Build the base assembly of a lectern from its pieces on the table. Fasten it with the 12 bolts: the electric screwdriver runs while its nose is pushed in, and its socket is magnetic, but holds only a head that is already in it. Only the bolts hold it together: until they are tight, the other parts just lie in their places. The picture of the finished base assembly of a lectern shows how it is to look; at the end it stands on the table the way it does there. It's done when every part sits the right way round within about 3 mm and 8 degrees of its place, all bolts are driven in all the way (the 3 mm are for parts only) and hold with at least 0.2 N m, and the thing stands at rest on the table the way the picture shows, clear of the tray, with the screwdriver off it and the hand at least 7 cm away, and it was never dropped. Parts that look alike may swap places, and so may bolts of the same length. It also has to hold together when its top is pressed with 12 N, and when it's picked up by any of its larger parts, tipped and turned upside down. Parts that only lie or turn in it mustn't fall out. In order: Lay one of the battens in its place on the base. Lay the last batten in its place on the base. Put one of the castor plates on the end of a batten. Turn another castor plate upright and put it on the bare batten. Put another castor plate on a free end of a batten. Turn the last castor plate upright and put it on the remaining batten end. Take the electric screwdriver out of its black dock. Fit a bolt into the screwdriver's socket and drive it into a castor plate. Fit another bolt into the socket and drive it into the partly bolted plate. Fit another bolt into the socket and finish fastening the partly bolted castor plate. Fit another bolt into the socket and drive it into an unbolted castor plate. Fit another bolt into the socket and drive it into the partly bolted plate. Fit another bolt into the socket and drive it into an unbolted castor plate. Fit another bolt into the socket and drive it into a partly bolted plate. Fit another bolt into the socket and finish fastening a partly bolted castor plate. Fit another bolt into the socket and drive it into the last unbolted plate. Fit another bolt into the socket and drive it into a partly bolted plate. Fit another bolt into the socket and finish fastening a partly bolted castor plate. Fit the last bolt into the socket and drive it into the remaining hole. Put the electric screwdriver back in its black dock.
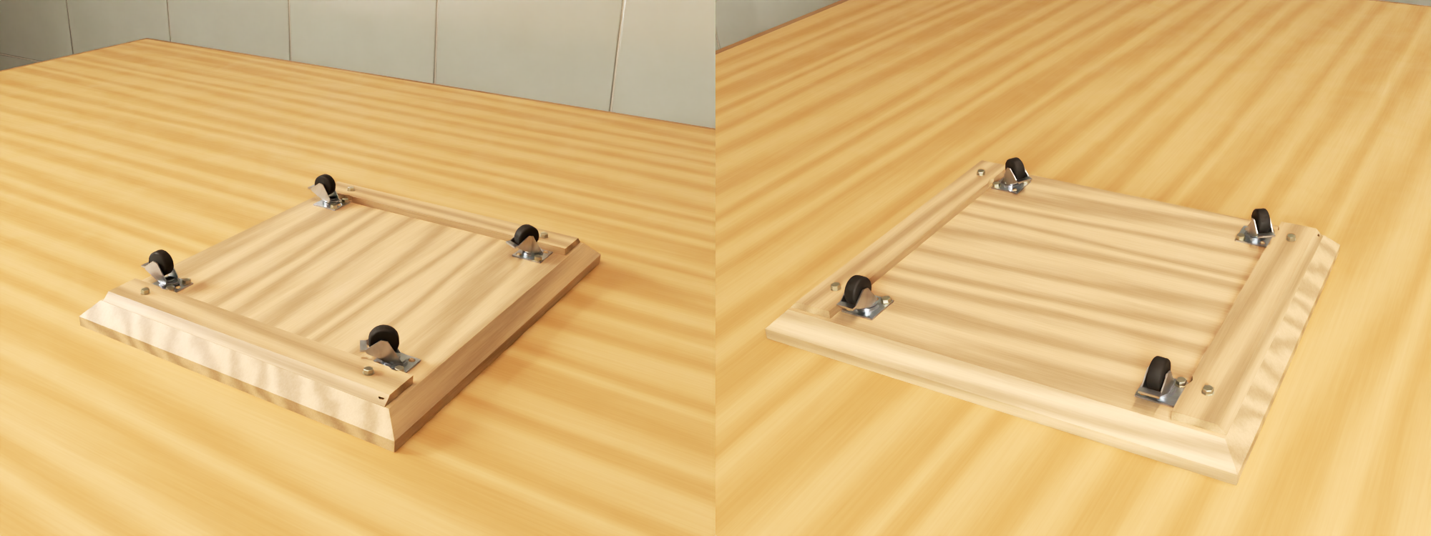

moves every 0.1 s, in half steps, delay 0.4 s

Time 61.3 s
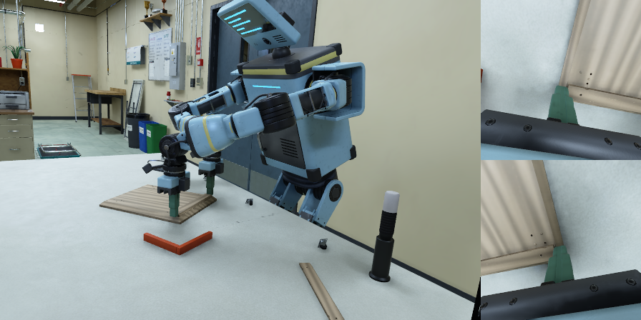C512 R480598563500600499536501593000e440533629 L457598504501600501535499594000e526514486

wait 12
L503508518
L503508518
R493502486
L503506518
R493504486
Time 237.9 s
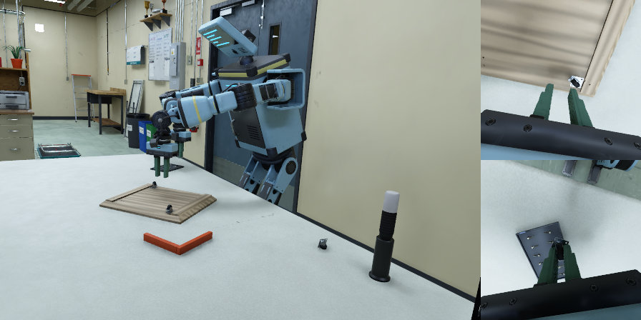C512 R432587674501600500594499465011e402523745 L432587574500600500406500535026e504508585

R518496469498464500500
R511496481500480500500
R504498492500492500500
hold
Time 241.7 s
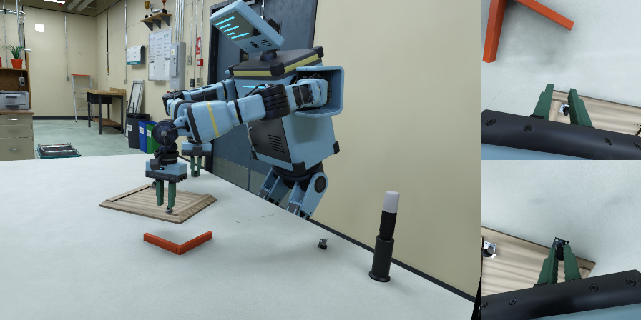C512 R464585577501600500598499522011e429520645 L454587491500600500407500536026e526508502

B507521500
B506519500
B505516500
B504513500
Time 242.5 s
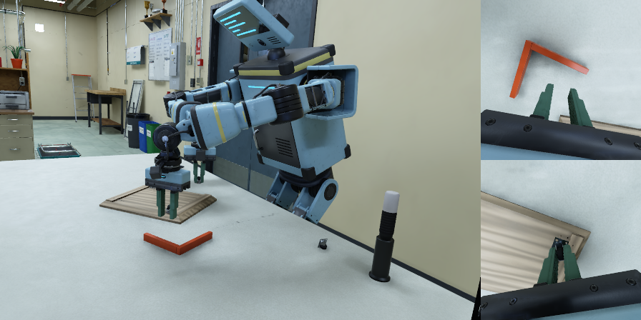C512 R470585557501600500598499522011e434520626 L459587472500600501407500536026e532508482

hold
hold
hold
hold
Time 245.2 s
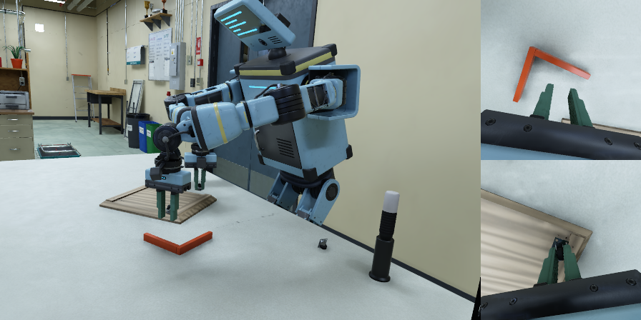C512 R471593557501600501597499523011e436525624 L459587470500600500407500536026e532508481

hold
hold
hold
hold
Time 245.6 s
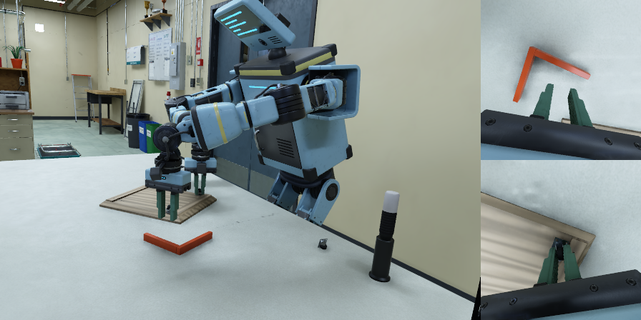C512 R471596557501600501597499523011e437526624 L459587470500600500407500536026e532508481

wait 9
R500502498
R502504498
R502504498
R500504500
hold
hold
hold
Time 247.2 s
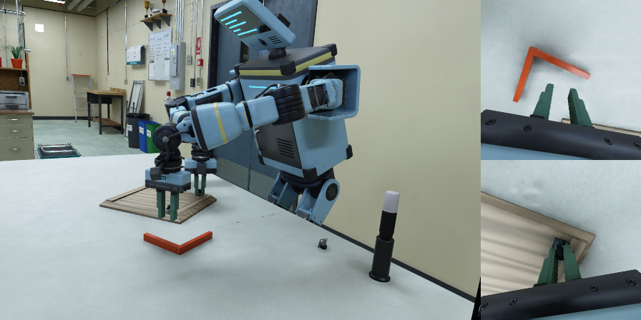C512 R471597556501600501597499523011e437526624 L459587470500600500407500536026e532508481

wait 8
R500502500500500500515
hold
hold
hold
hold
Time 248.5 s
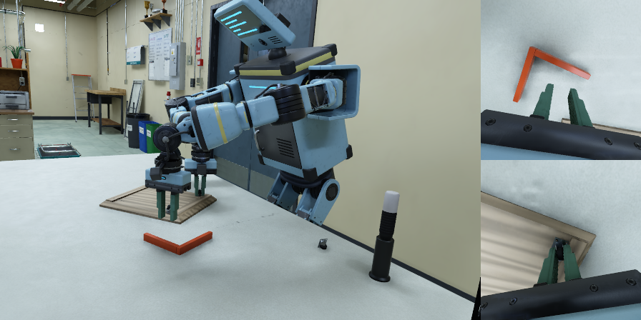C512 R471597556501600501597499523012e437526624 L459587470500600500407500536026e532508481

R500498500
R500492500
R500480500
R500470500
R498466500
R498468500
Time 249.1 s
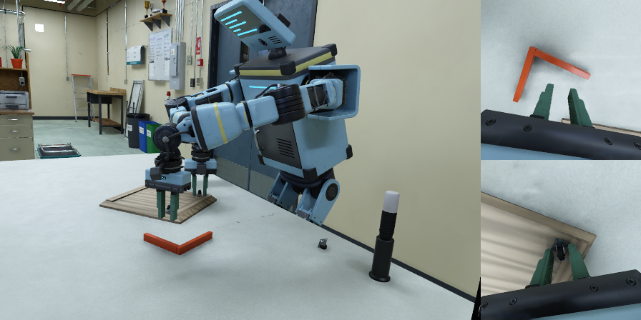C512 R471597557501600501597499523026e437526624 L459587470500600500407500536026e532508481

R500474500
R500480500
hold
hold
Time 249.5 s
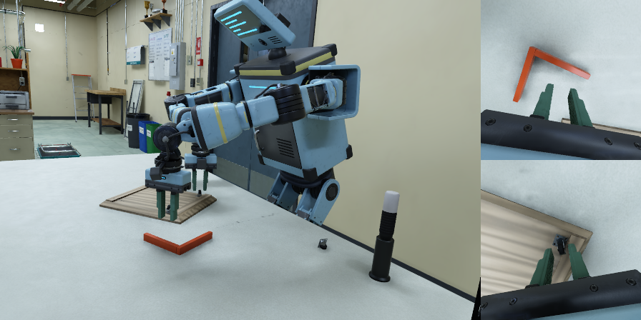C512 R470590557501600500597499523026e435522624 L459587470500600500407500536026e532508481

R500500500
hold
hold
hold
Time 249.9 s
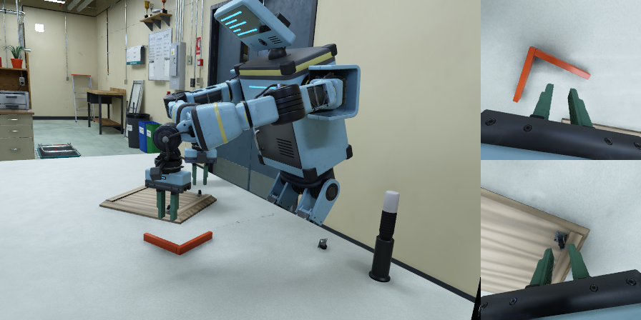C512 R470587557501600501597499523026e435521624 L459587470500600500407500536026e532508481

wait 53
B499501500
B493506500
B484513501
B476520501
B469526501
B464530501
B461532501
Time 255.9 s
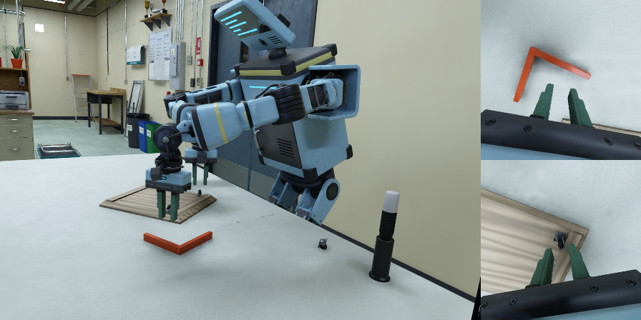C512 R472587556501600501597499523026e439521624 L461587470501600500407501536026e536508480

B461532501
B464530501
B469526501
B476521501
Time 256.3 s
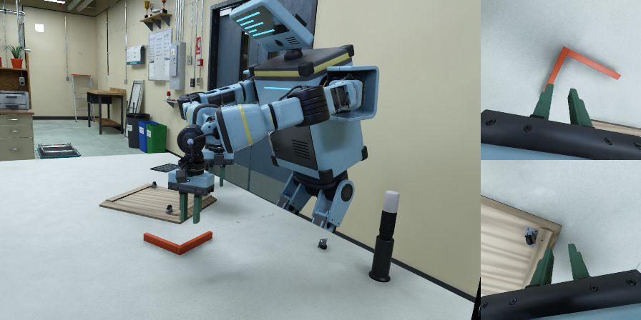C512 R491587554501600501597499523026e458521621 L480587467500600500407500536026e556508478

B484514501
B493506500
hold
hold
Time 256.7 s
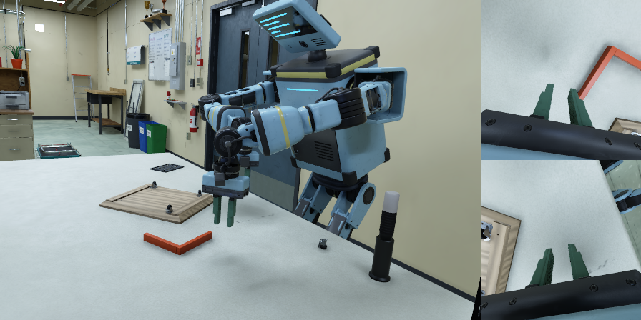C512 R511587551501600501597499524026e476521619 L501586465500600500406500535026e575508476

hold
hold
hold
hold
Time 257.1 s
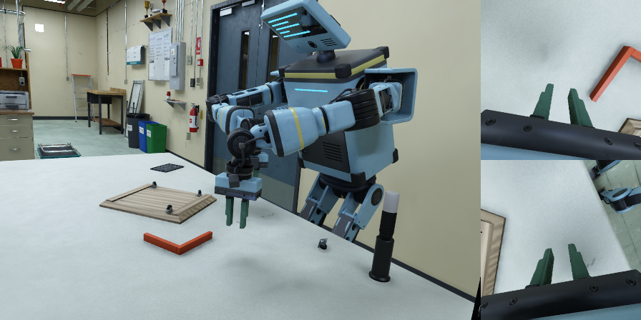C512 R515587551501600501597499524026e479521618 L504587464500600500406500535026e577508475

hold
hold
hold
hold
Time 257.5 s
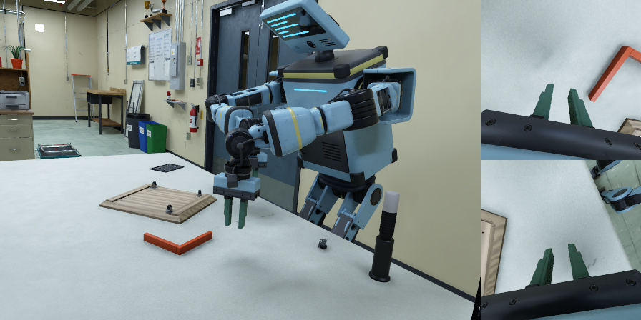C512 R515587551501600501597499524026e479521618 L504587464500600500406500535026e577508475

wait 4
L502496500500502500500
L506492502500506500518
L516490503500520500500
L526492502500534500500
L542496501500550500500
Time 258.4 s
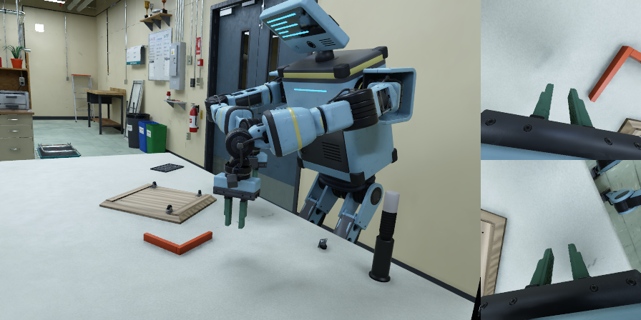C512 R515587551501600501597499524026e479521618 L504586464500600500407500536026e577508475

L552500505500566500500
L560506506500576500500e556490473
L565510510502578500500
L567514510500578500500
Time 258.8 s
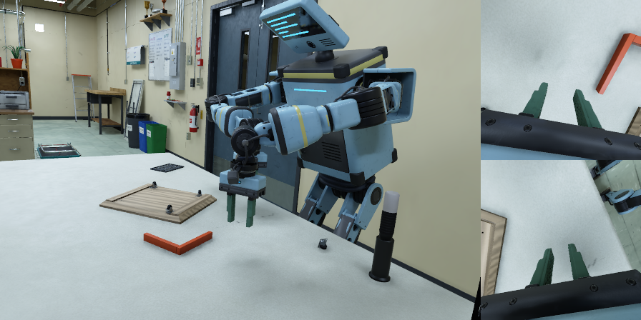C512 R515587551501600501597499524026e479521618 L510585465500600500418500558044e583506471

L569516508500580498500
L568514506500580498500e555494483
L566514506500580500500
L566512506500580500500
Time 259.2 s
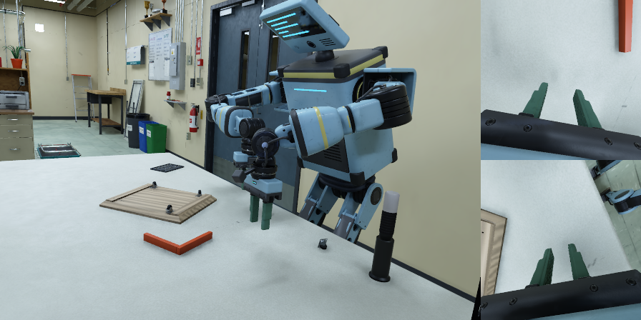C512 R515587551501600501597499524026e479521618 L524587467500600500464500593044e597505466

L566510506502580498500
L567512508502580498500e554494495
L567512510500580500500
L565510510500580500500
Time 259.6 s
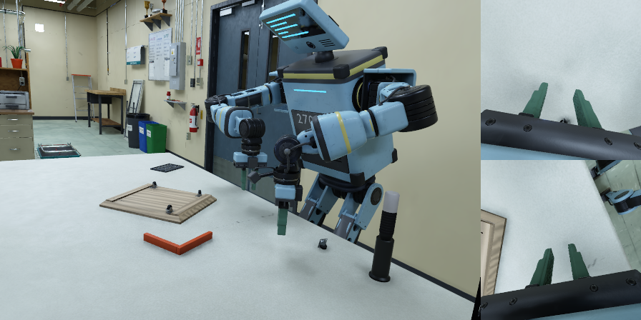C512 R515587551501600501597499524026e479521618 L539590468500600500524500597044e610504462

L567514508500580498500
L556510505500572500500
L548510505500560500500e540494502
L536508504500544500500
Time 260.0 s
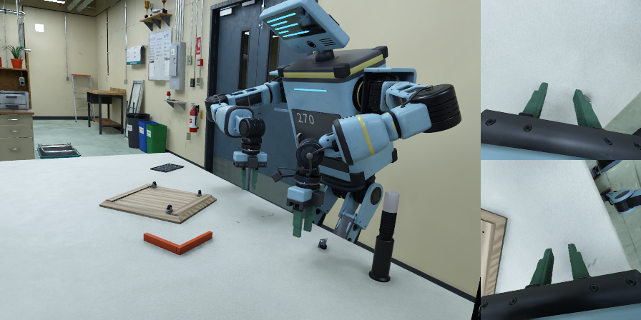C512 R515587551501600501597499524026e479521618 L554592470501600500575499566044e622504462

L524502503500530500500
L512500501500516500500
hold
hold
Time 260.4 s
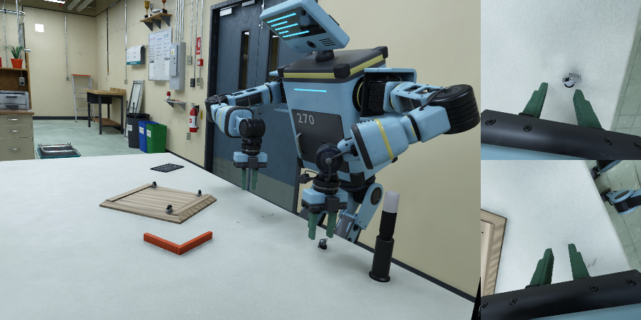C512 R515587551501600501597499524026e479521618 L565594472501600500597499526044e632503462

hold
hold
hold
hold
hold
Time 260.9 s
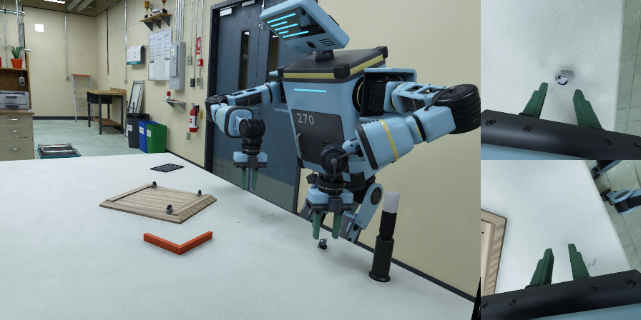C512 R515587551501600501597499524026e479521618 L566594472501600500598499519044e633503462

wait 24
L500500500500500500495
L500504500
L500510502
L500516502500502500500
L498522502
L498522502
L500520500500502500500
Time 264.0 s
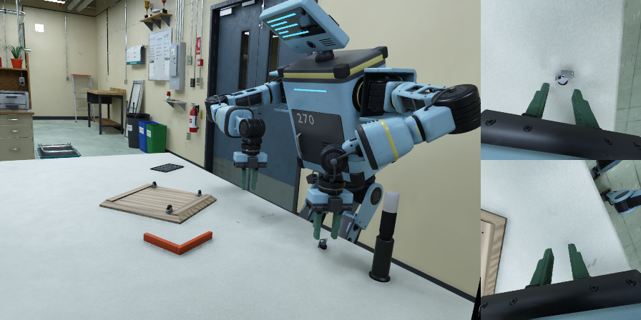C512 R515587551501600501597499524026e479521618 L566595472501600500598499519039e633503462

L500518500
L498516500
L498512500
L500508500
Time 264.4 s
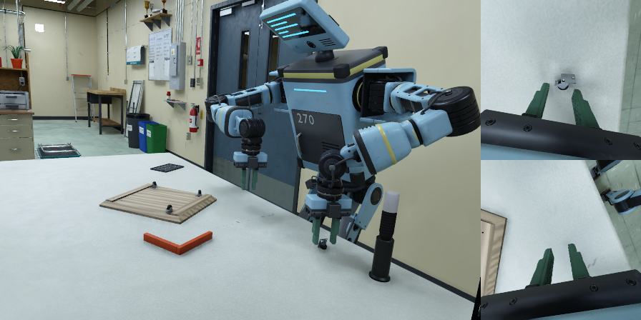C512 R515587551501600501597499524026e479521618 L566599472501600500598499518039e631505462

hold
hold
L500500500500500500461
hold
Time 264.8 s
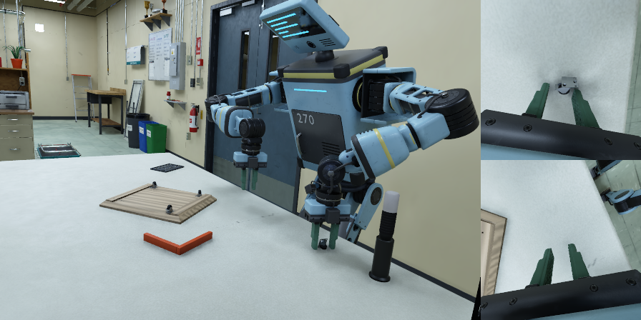C512 R515587551501600501597499524026e479521618 L566602472501600500598499517039e630506462

hold
hold
hold
hold
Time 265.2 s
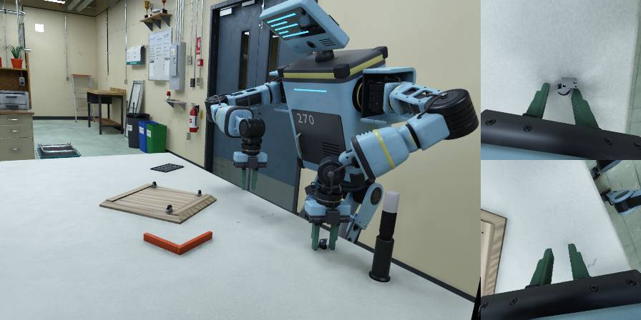C512 R515587551501600501597499524026e479521618 L566603472501600500598499517025e630506462

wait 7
L500498500
L500492500
L498484502500496500500
L497480510500486500500
L491478519500474500500
L484480529500458500500e484492499
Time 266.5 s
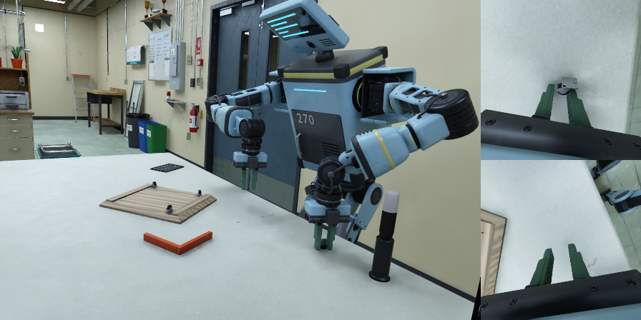C512 R515587551501600501597499524026e479521618 L566602472501600500598499517023e630506462

L478484541502444500500
L475492550502432498500
L473498556500426498500
L473500554500426500500
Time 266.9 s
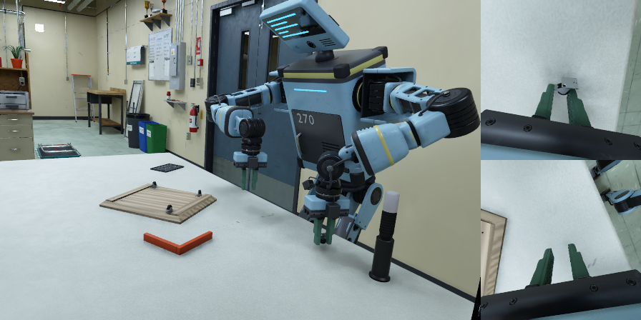C512 R515587551501600501597499524026e479521618 L564598475501600500595499532023e629505462

L475504550500432502500e462512500
L480508539500446500500
L486510529500462500500
L493512516500478500500
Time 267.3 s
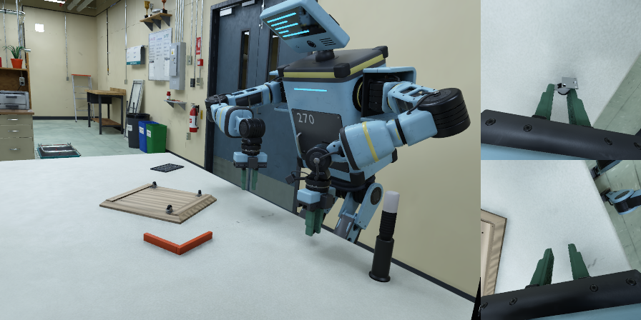C512 R515587551501600501597499524026e479521618 L558596486502600500567499574023e622507462

L498520508
L500520500500498500500
L498514498
L498510500
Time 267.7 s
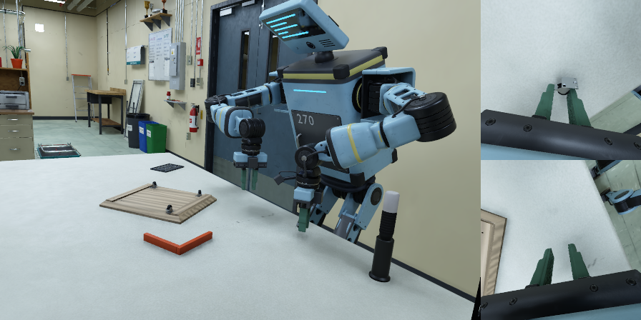C512 R515587551501600500597499524026e479521618 L554598494501600500536499593023e616510462

L500506502
L500504500
hold
L500500500
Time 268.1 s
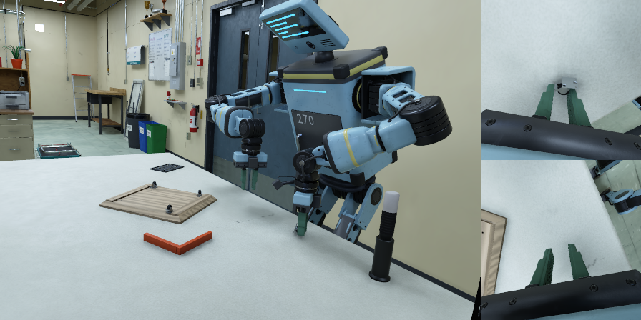C512 R515587551501600501597499524026e479521618 L554602494501600500534499594023e615512463

hold
hold
L500500500500500500516
hold
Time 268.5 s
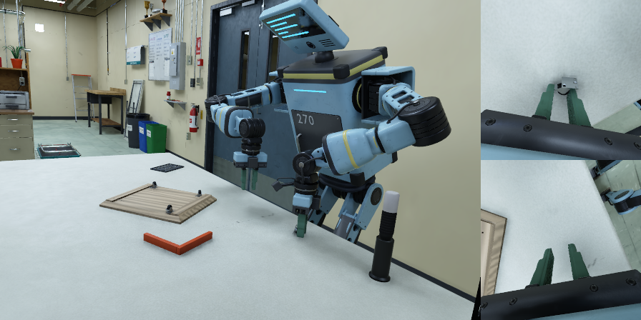C512 R515587551501600501597499524026e479521618 L554602494501600500534499594023e614512463

hold
hold
L500498500500500500506
L500492500
L500484500
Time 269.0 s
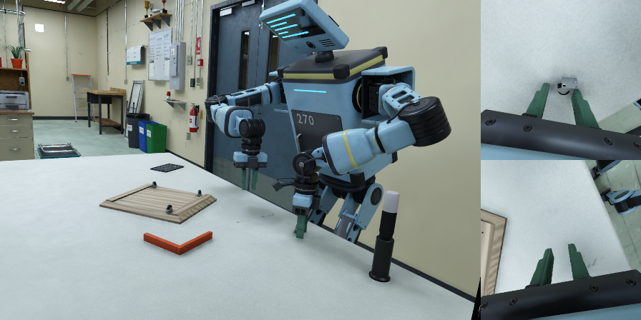C512 R515587551501600501597499524026e479521618 L554602494501600500534499594039e614512463

L500474500
L500466500
L500462500
L500466500
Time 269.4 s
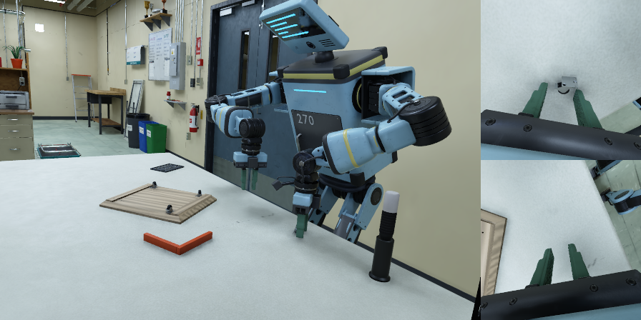C512 R515587551501600501597499524026e479521618 L554601494501600500534499594045e615511463

L500476500
L500486500
L500494500
hold
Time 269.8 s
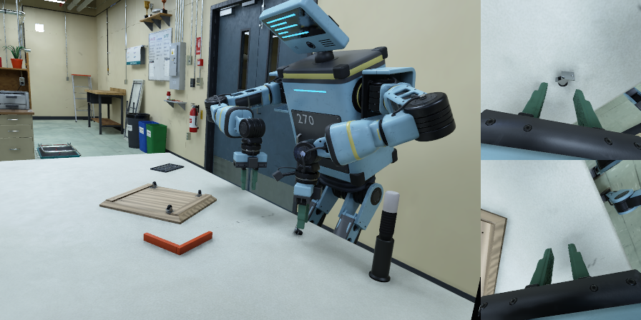C512 R515587551501600501597499524026e479521618 L554593494501600500534499594045e617508462

hold
hold
hold
hold
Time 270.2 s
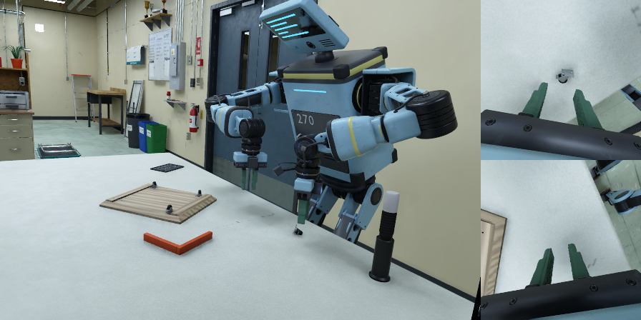C512 R515587551501600501597499524026e479521618 L554591494501600500534499594045e618507462

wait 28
L500498500500500502500
L500494500e506490500
L502492498502502508500
L502494498505504518500
L504504500510508529500
L502508498513512545500
L504514498515514553500
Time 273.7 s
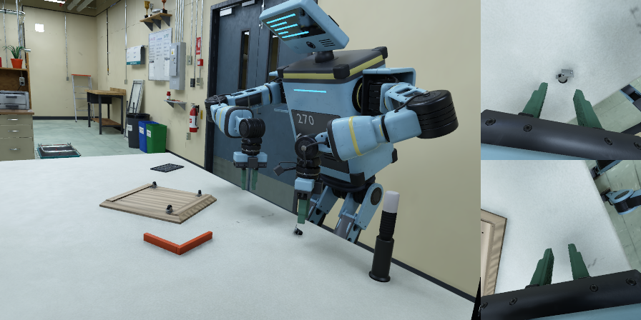C512 R515587551501600501597499524026e479521618 L554590494500600500535500594045e619506462

L506516500517514551500
L506514500515512545500
L504508498510508533500
L502504500505506520500
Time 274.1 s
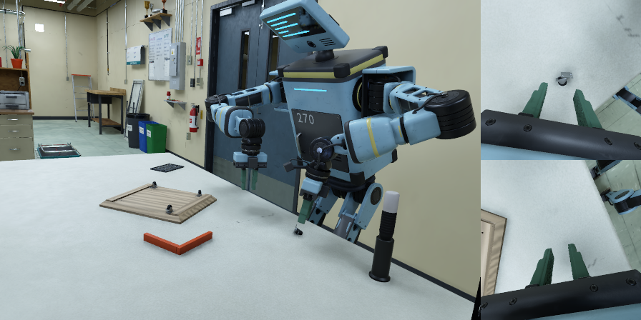C512 R515587551501600501597499524026e479521618 L555591494474596509540502591045e637507463

hold
hold
hold
hold
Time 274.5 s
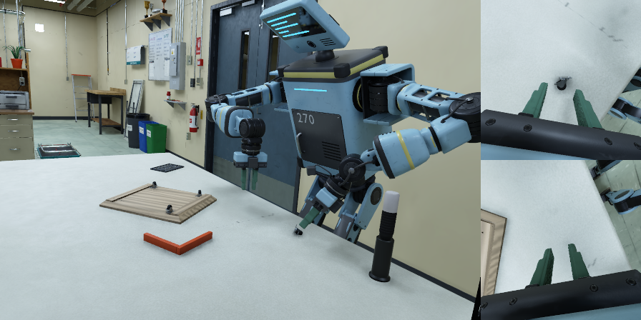C512 R515587551501600501597499524026e479521618 L556594494449583520546507588045e648508466

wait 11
L500502500500500502494
L498504500
L496508500
L490512503
L488516507
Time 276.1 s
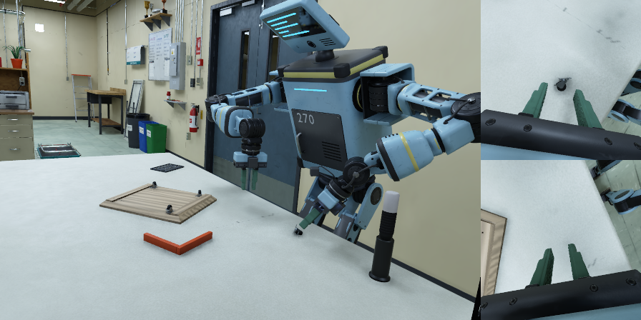C512 R515587551501600501597499524026e479521618 L556594494447582521547507588045e648508466

L488518505
L490518503
L490514503
L492512502
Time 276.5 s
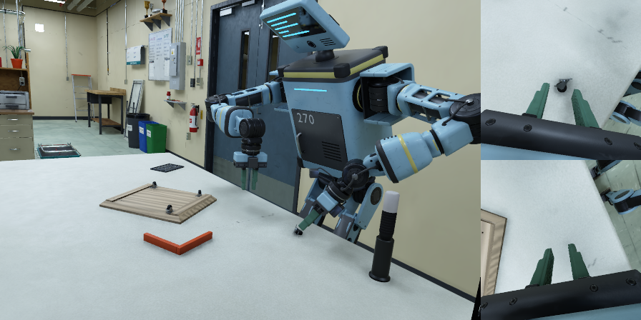C512 R515587551501600501597499524026e479521618 L554596494447582521547508588039e645509466

L494510502
L496506502
hold
hold
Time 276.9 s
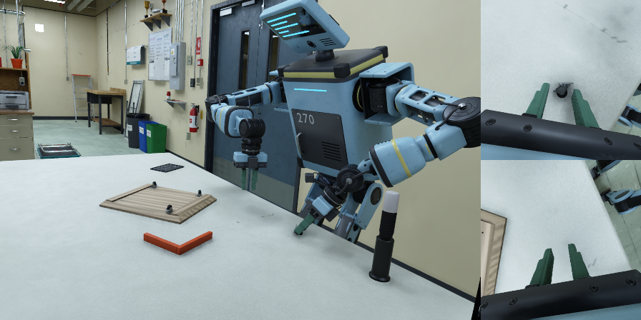C512 R515587551501600501597499524026e479521618 L552600495447582521547508588039e642511465

L502500500500500500461
hold
L500502500
hold
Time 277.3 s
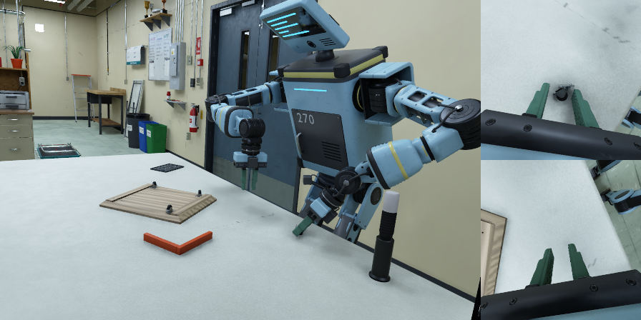C512 R515587551501600501597499524026e479521618 L551601495447582521547508588039e641512465

hold
hold
hold
hold
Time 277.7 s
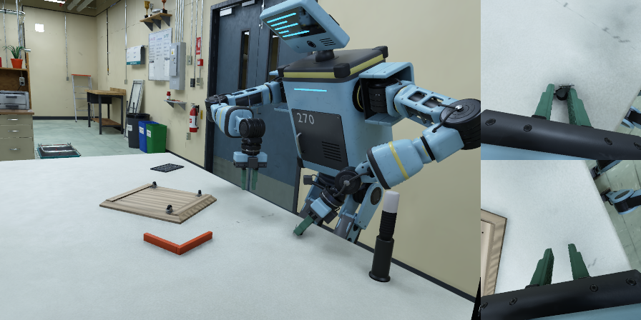C512 R515587551501600501597499524026e479521618 L552601495447582521547508588023e641512465

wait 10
L500500500
L500496500500500496500
L498490500500500494500
L496488500497500484500
L498490500492500472500e461488490
L498494502487500457500
L500498500483500445500
L500500498480500437500
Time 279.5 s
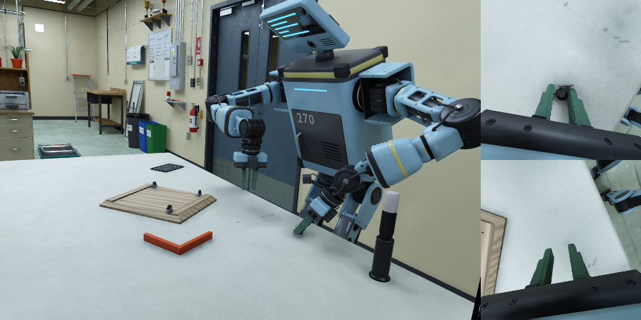C512 R515587551501600501597499524026e479521618 L551600495450584521547506588023e640511465

L502500498480500431500
L502498500480500429500
L502496500480500429500e356498531
L502496500482500429500
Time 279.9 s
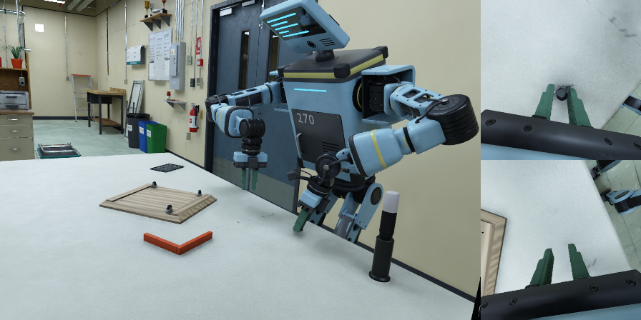C512 R515587551501600501597499524026e479521618 L551598495481598512548499588023e621509462

L500494500482500431500
L498494502482500437500
L498492502485500447500
L498492504490500461500
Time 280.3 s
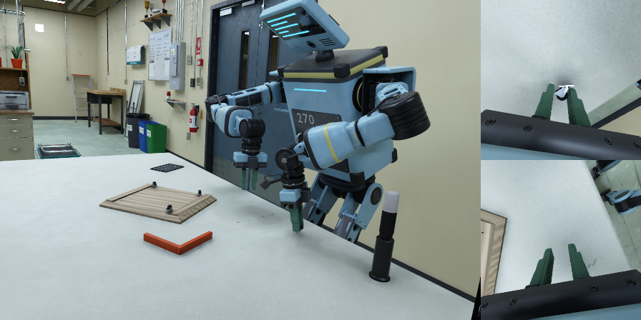C512 R515587551501600501597499524026e479521618 L552598495533594497544487589023e592510468

L498496502494500474500
L498498500497500488500
L500500500
hold
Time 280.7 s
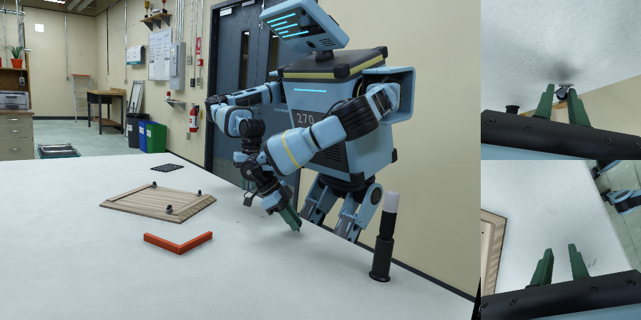C512 R515587551501600501597499524026e479521618 L551596495570571488536479591023e573516480

L500502500500500500500
hold
L500500500
hold
